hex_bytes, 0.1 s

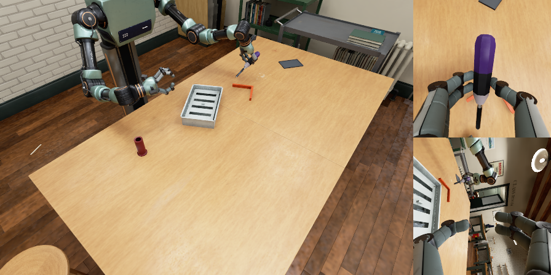R -155 601 950, 87 -4 49, 3 -99 -14, 40, tips 0 -29 129, 12 28 131, -12 28 131. L 252 705 1304, 32 89 33, 68 3 -74, 24, tips 0 21 146, 12 -20 146, -12 -21 146. Base. Camera 877, -1 72 69, 100 1 0

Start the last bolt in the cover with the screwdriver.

802800804800800800ADA800800800800800800800800800800800800800800800ED18008008008008008008008008007AF68A806
